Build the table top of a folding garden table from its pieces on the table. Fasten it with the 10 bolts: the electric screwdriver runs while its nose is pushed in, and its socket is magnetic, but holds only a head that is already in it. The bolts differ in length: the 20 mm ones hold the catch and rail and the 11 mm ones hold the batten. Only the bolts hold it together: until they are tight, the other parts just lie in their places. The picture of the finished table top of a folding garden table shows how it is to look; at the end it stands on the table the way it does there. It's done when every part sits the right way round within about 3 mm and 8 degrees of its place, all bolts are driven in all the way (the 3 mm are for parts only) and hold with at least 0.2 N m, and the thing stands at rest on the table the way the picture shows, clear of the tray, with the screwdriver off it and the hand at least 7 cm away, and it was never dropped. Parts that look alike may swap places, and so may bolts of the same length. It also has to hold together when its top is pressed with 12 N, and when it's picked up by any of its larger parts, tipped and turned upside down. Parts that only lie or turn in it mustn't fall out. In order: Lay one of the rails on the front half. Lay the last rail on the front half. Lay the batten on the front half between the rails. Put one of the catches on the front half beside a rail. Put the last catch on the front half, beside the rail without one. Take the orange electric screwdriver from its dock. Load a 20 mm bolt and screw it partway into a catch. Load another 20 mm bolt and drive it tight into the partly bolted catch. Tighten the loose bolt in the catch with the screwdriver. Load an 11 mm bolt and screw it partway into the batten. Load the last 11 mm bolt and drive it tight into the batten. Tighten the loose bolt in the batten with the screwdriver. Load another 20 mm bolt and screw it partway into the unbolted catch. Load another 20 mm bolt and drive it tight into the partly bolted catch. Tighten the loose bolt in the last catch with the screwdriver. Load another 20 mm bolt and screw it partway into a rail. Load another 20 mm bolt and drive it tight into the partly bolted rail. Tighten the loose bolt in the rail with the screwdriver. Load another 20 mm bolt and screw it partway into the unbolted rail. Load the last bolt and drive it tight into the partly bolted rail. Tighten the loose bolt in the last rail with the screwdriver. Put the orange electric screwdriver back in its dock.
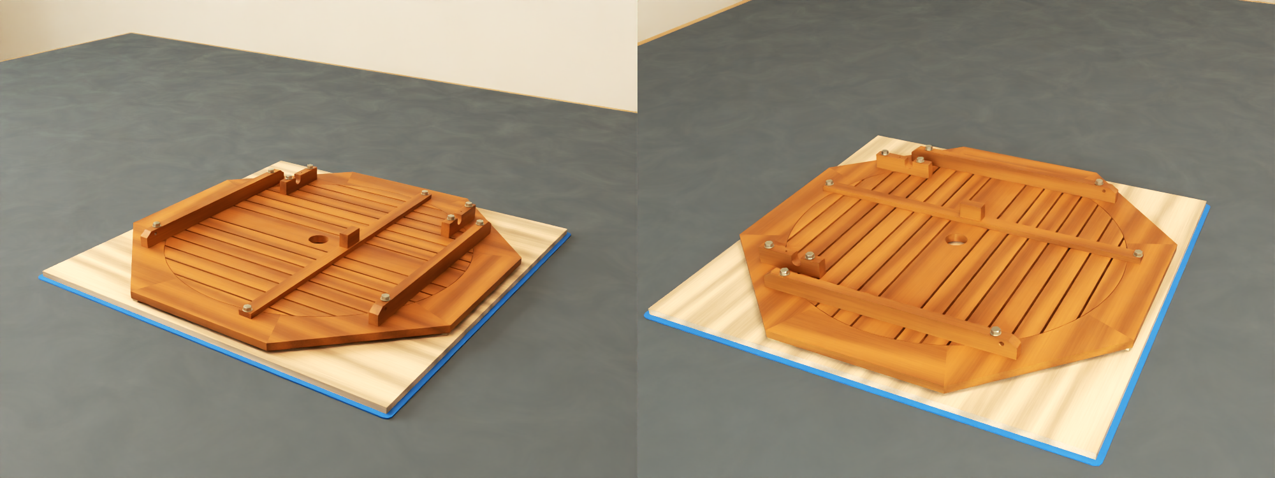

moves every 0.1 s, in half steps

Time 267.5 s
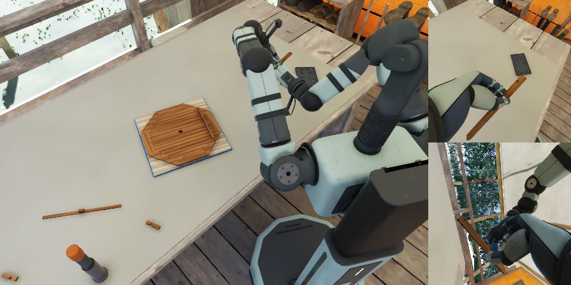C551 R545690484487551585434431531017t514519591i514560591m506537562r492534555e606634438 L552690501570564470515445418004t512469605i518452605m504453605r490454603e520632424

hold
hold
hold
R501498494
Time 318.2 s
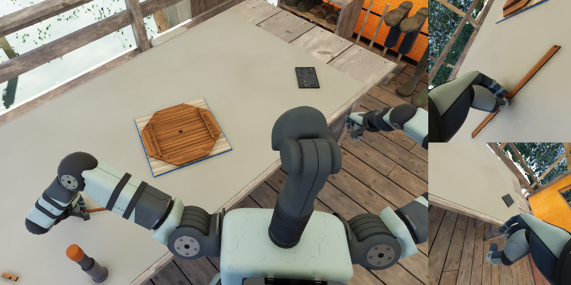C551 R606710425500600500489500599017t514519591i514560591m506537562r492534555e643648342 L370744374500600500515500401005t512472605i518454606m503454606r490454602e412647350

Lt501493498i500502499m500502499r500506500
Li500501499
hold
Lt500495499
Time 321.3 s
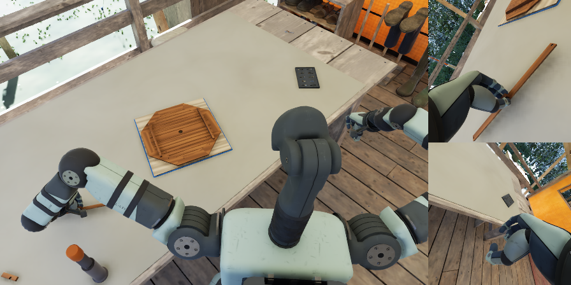C551 R606710425500600500489500599017t514519591i514560591m506537562r492534555e643648342 L370739374500600500515500401005t513471605i518454605m503455606r490460602e414644350

hold
hold
hold
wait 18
Lt499495498
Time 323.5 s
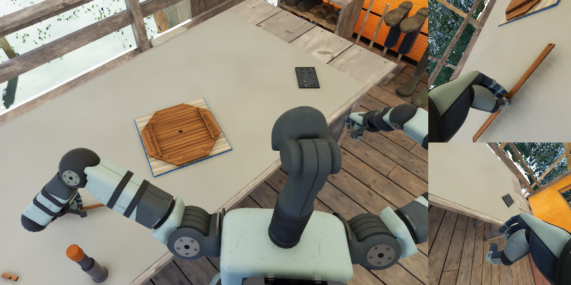C551 R606710425500600500489500599017t514519591i514560591m506537562r492534555e643648342 L370739374500600500515500401005t513471605i517454605m503455606r490460602e414644350

hold
hold
hold
Lt500495499
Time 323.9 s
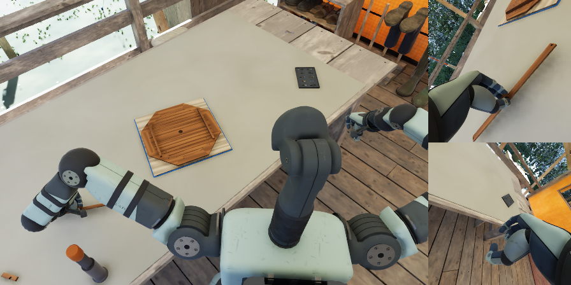C551 R606710425500600500489500599017t514519591i514560591m506537562r492534555e643648342 L370739374500600500515500401004t512471604i517454605m503455606r490460602e414644350

hold
Li500502499
hold
hold
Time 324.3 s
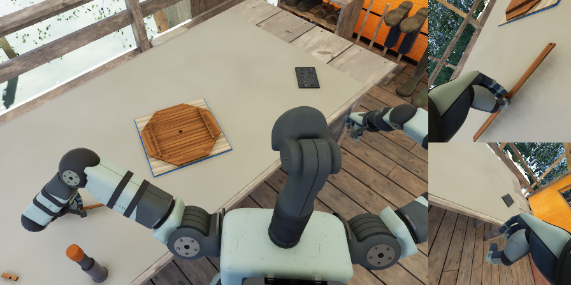C551 R606710425500600500489500599017t514519591i514560591m506537562r492534555e643648342 L370739374500600500515500401005t512471604i517454605m503455606r490460602e414644350

hold
Li500503499m501503498
hold
hold
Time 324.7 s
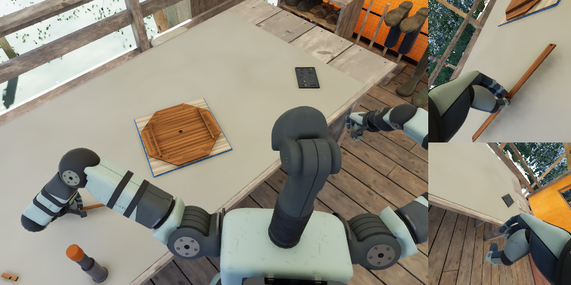C551 R606710425500600500489500599017t514519591i514560591m506537562r492534555e643648342 L370739374500600500515500401004t512471604i517454605m504455605r490460602e414644350

hold
hold
Lm500502499
hold
hold
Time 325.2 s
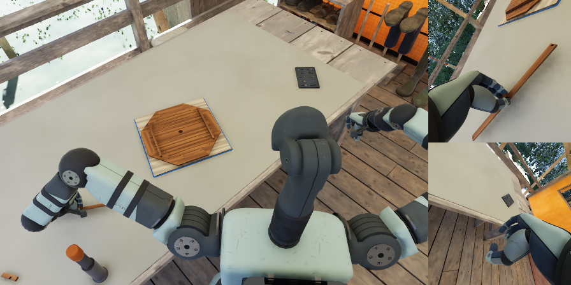C551 R606710425500600500489500599017t514519591i514560591m506537562r492534555e643648342 L370739374500600500515500401005t512471604i517454605m504454605r490460602e414644350

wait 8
Lt501495498
hold
hold
Lt500495499
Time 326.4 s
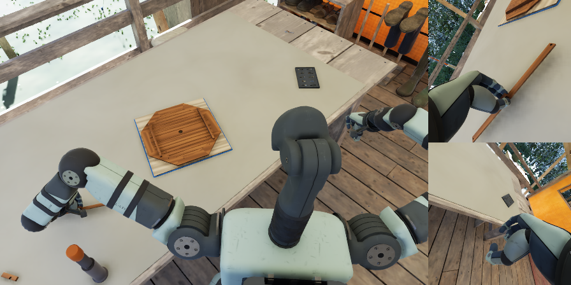C551 R606710425500600500489500599017t514519591i514560591m506537562r492534555e643648342 L370739374500600500515500401004t513471604i517454605m504454605r490460602e414644350

hold
hold
hold
hold
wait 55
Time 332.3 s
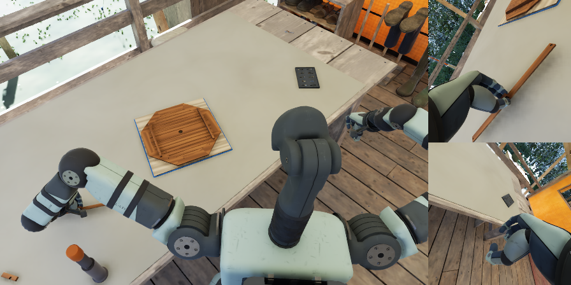C551 R606710425500600500489500599017t514519591i514560591m506537562r492534555e643648342 L370739374500600500515500401005t513471604i517454605m504454605r490460602e414644350

L502490498
L502480498
L509468505500504500500
L520460515500508500500
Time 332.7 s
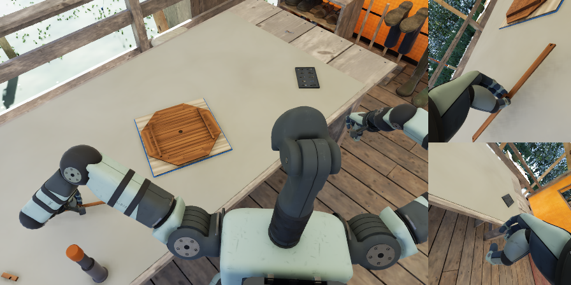C551 R606710425500600500489500599017t514519591i514560591m506537562r492534555e643648342 L371734375500600500513500401005t513471604i517454605m504454605r490460602e416642351

L536470537502518500500
L551488557502528500500
L560498568500532500500
L563498571500534500500
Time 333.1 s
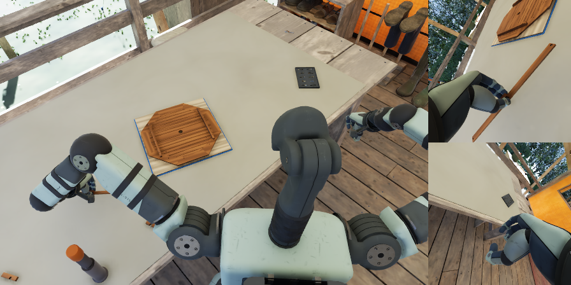C551 R606710425500600500489500599017t514519591i514560591m506537562r492534555e643648342 L381732386500600500496500400005t513471604i517454605m504454605r490460602e421639357

L563496571502536500500
L561496572502536498500
L563496573500534498500
L565496571502534500500
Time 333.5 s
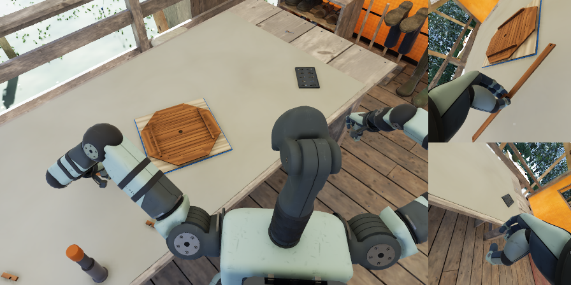C551 R606710425500600500489500599017t514519591i514560591m506537562r492534555e643648342 L396731404500600501467501406005t513471604i517454605m504454605r490460602e426639364

L565496571502536500500
L565496571502536500500
L567496571502534500500
L569496571500534500500
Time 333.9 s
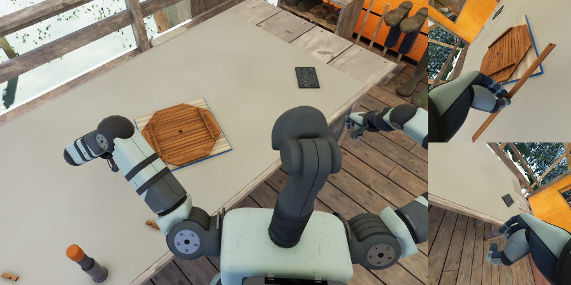C551 R606710425500600500489500599017t514519591i514560591m506537562r492534555e643648342 L411731420500600502443502418005t513471604i517454605m504454605r490460602e432640371

L567496573500534500500
L567496573502536498500i500502499
L567496571502536498500
L565496571502534500500
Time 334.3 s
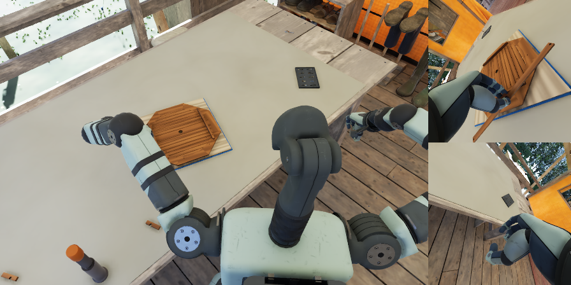C551 R606710425500600500489500599017t514519591i514560591m506537562r492534555e643648342 L425730436501600502423502436005t513471604i518454605m504454605r490460602e435646379

L565498571502534500500t499495499m500502500
L569500571502534500500
L568500567502534498500m500502499
L563498561502532498500
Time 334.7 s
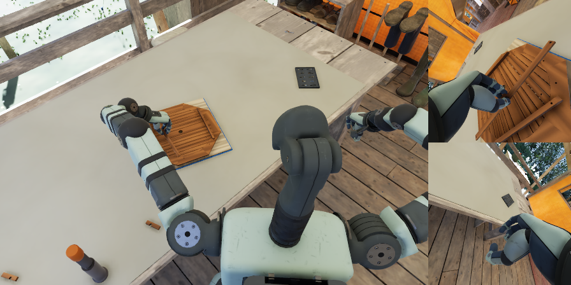C551 R606710425500600500489500599017t514519591i514560591m506537562r492534555e643648342 L440731451502600502409503458005t512471605i518454605m504454606r490460602e436658386

L544506546502524500500
L530516530502516500500
L516524514t500495498
L505528505500502500500
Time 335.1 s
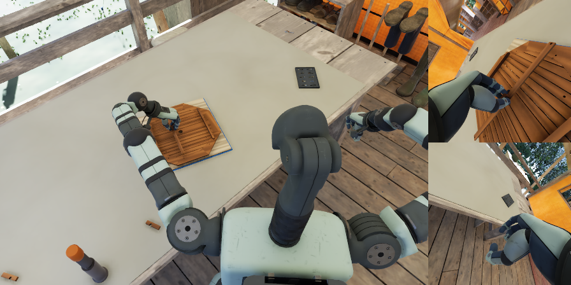C551 R606710425500600500489500599017t514519591i514560591m506537562r492534555e643648342 L446735458502600502406503467004t512471604i518454605m503454606r490460602e436672389

L500526500
L501522496502500500500
L501512496
hold
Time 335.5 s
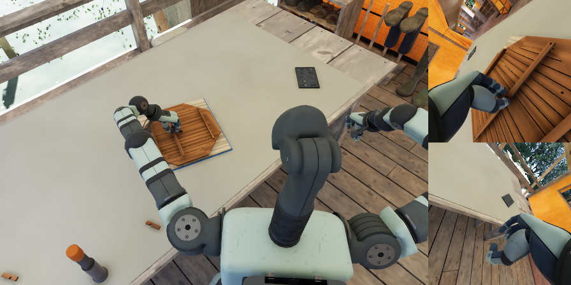C551 R606710425500600500489500599017t514519591i514560591m506537562r492534555e643648342 L445739458502600503405503468004t512471604i518454605m503454606r490460602e436675389

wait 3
Lm500503499
Lt501495499
hold
hold
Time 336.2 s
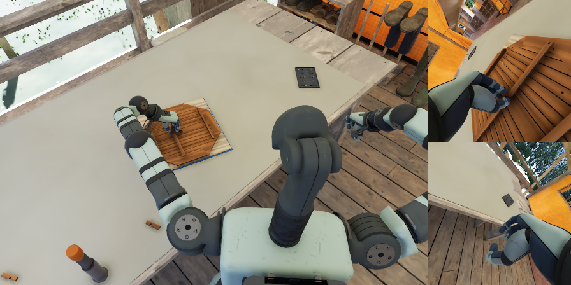C551 R606710425500600500489500599017t514519591i514560591m506537562r492534555e643648342 L445739458502600503405503468004t513471604i518454605m503455606r490460602e436675389

Lt500495499m500502499
hold
hold
hold
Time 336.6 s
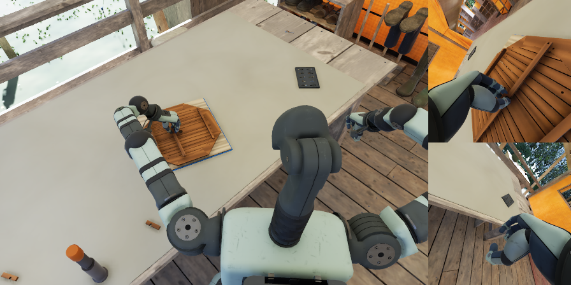C551 R606710425500600500489500599017t514519591i514560591m506537562r492534555e643648342 L445739458502600503405503468004t513471605i518453605m503454606r490460602e436675389

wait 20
Lm500503499
hold
hold
hold
hold
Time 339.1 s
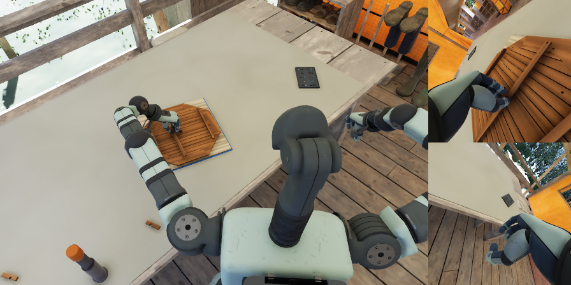C551 R606710425500600500489500599017t514519591i514560591m506537562r492534555e643648342 L445739458502600503405503468004t513471605i518453605m503455606r490460602e436675389

Lt499495498
hold
hold
hold
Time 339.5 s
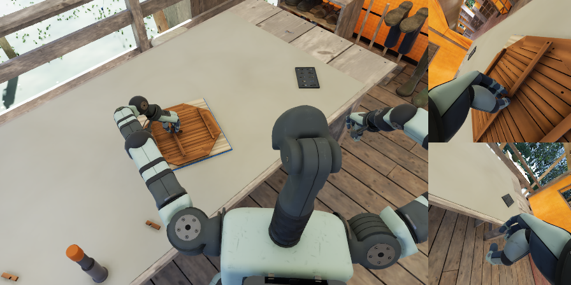C551 R606710425500600500489500599017t514519591i514560591m506537562r492534555e643648342 L445739458502600503405503468004t512471604i518453605m503455606r490460602e436675389

hold
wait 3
Lt500495499
hold
hold
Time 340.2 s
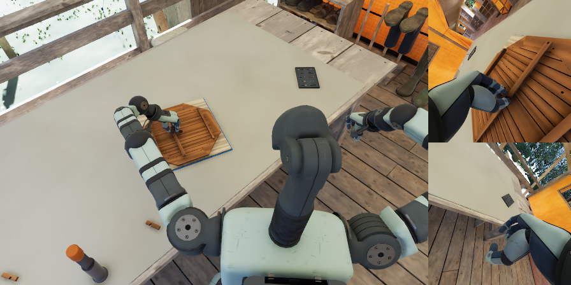C551 R606710425500600500489500599017t514519591i514560591m506537562r492534555e643648342 L445739458502600503405503468004t512471604i518454605m503455606r490460602e436675389

hold
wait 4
Lm501503498
hold
hold
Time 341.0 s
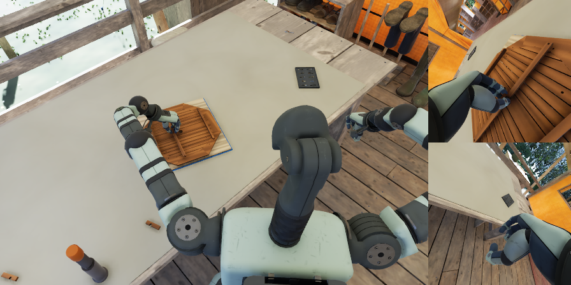C551 R606710425500600500489500599017t514519591i514560591m506537562r492534555e643648342 L445739458502600503405503468004t512471604i518454605m504455605r490460602e436675389

hold
Li500502500
hold
hold
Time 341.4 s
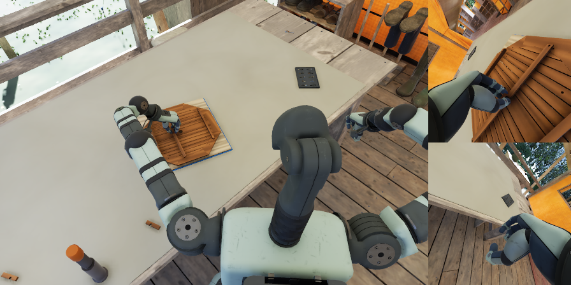C551 R606710425500600500489500599017t514519591i514560591m506537562r492534555e643648342 L445739458502600503405503468004t512471604i518453606m504455605r490460602e436675389

hold
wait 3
L502500496500502500500
L503502494502504500500
L501504494504504502500
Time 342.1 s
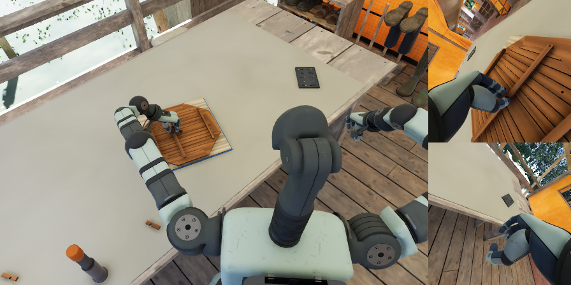C551 R606710425500600500489500599017t514519591i514560591m506537562r492534555e643648342 L445739458502600503405503468004t512471604i518453606m504455605r490460602e436676389

L501504494504504502500
Li500503499
hold
Lt501495499
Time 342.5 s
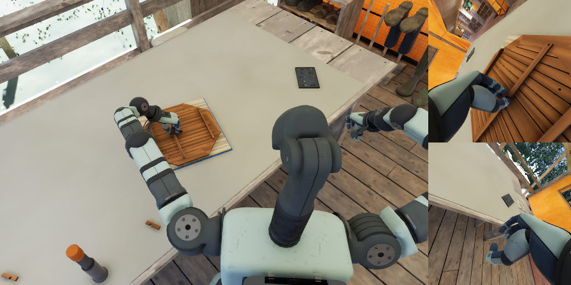C551 R606710425500600500489500599017t514519591i514560591m506537562r492534555e643648342 L445740457501600505404502471004t512471604i518454606m504455605r490460602e436676390

hold
Lm500502499
hold
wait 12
Lt501494498
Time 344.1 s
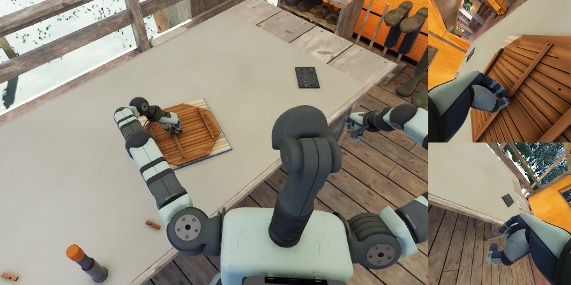C551 R606710425500600500489500599017t514519591i514560591m506537562r492534555e643648342 L445740457501600505404502471004t513471605i518454606m504455605r490460602e436676390

hold
hold
hold
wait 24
Lm500502500
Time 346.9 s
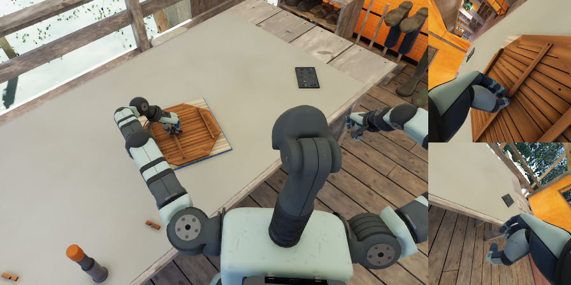C551 R606710425500600500489500599017t514519591i514560591m506537562r492534555e643648342 L445740457501600505404502471004t513471604i518454606m504455605r490460602e436676390

hold
hold
Lt501495499
hold
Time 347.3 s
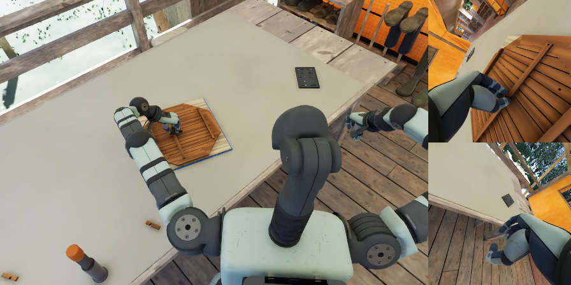C551 R606710425500600500489500599017t514519591i514560591m506537562r492534555e643648342 L445740457501600505404502471004t513471604i518454606m504455606r490460602e436676390

Lm500502499
hold
hold
hold
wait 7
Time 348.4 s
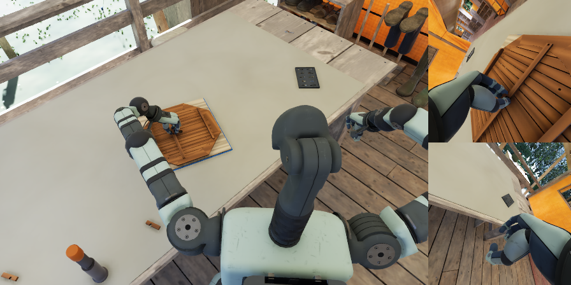C551 R606710425500600500489500599017t514519591i514560591m506537562r492534555e643648342 L445740457501600505404502471004t513471605i518454606m504455606r490460602e436676390

L500498498498500498500
L500498498496502498500
hold
hold
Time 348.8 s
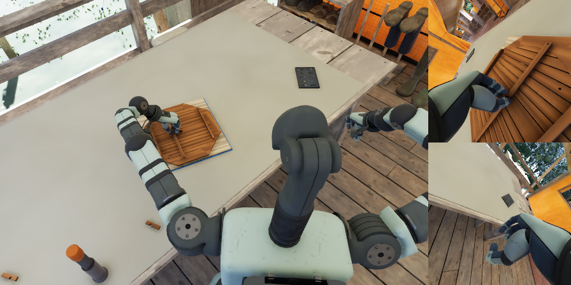C551 R606710425500600500489500599017t514519591i514560591m506537562r492534555e643648342 L445740457502600503404503471004t513471605i518454606m504455606r490460602e435678389

hold
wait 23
Lt500495499
hold
hold
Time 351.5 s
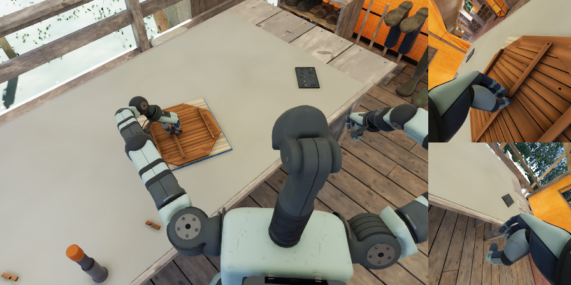C551 R606710425500600500489500599017t514519591i514560591m506537562r492534555e643648342 L445740457502600503404503471004t513471605i518454606m504455606r490460602e436678389

Lt500495498m500502498
hold
hold
hold
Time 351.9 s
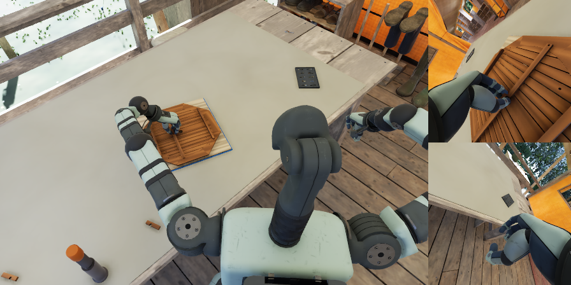C551 R606710425500600500489500599017t514519591i514560591m506537562r492534555e643648342 L445740457502600503404503471004t513471604i518454606m504455605r490460602e436678389

hold
Lm500502500
hold
hold
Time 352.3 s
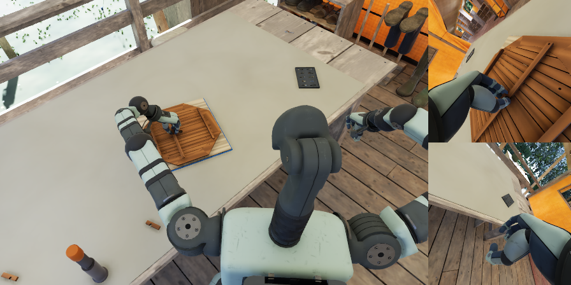C551 R606710425500600500489500599017t514519591i514560591m506537562r492534555e643648342 L445740457502600503404503471004t513471604i518454606m503454606r490460602e436678389

hold
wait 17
Lm500503498
hold
hold
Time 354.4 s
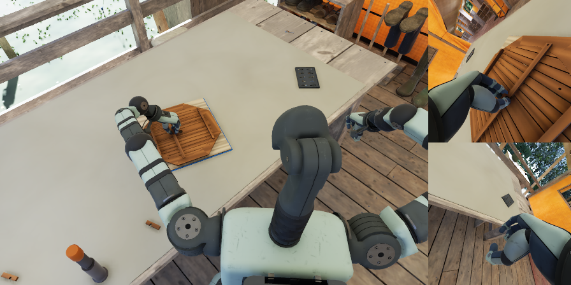C551 R606710425500600500489500599017t514519591i514560591m506537562r492534555e643648342 L445740457502600503404503471004t513471604i518454606m503455605r490460602e436678389

Lm500502499
Li499504498
hold
Li500503499
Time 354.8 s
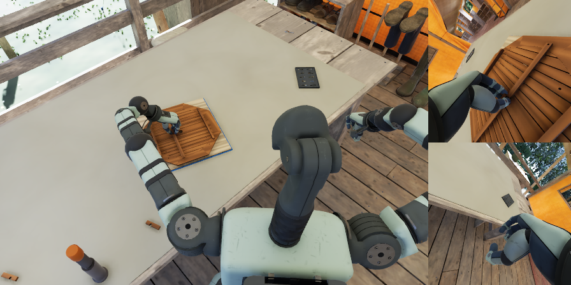C551 R606710425500600500489500599017t514519591i514560591m506537562r492534555e643648342 L445740457502600503404503471004t513471604i517454605m503455605r490460602e436678389

Lt500495499
hold
hold
hold
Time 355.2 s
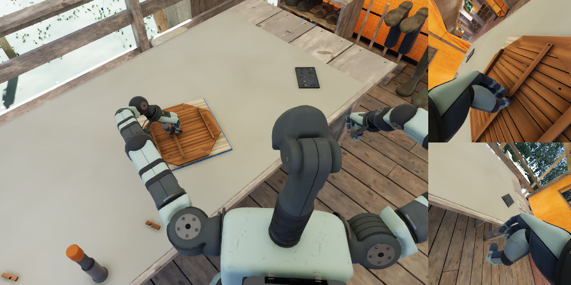C551 R606710425500600500489500599017t514519591i514560591m506537562r492534555e643648342 L445740457502600503404503471004t513471605i518454605m503455605r490460602e436678389

hold
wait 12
Lm500501500
hold
hold
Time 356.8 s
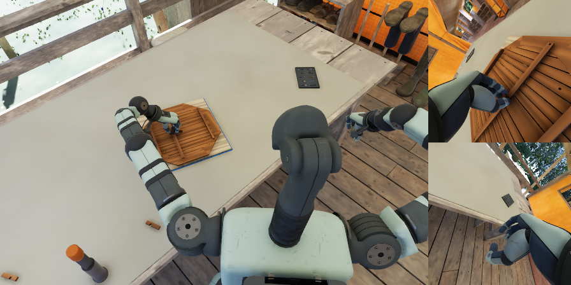C551 R606710425500600500489500599017t514519591i514560591m506537562r492534555e643648342 L445740457502600503404503471004t513471605i518454605m503454606r490460602e436678389

Lm500502499
hold
hold
hold
hold
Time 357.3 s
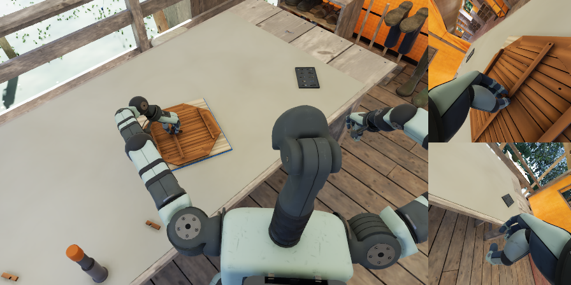C551 R606710425500600500489500599017t514519591i514560591m506537562r492534555e643648342 L445740457502600503404503471004t513471605i518454605m503455606r490460602e436678389

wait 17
Lt499495499
hold
hold
hold
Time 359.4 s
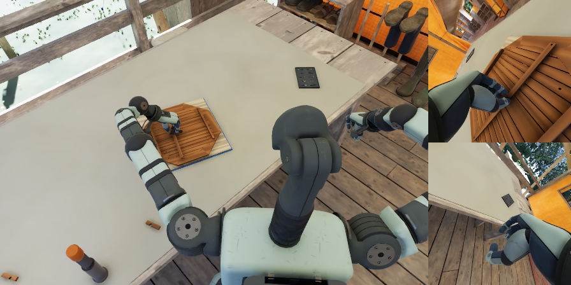C551 R606710425500600500489500599017t514519591i514560591m506537562r492534555e643648342 L445740457502600503404503471004t512471605i518454605m503454606r490460602e436678389

Lm501503499
hold
Lt501495499
hold
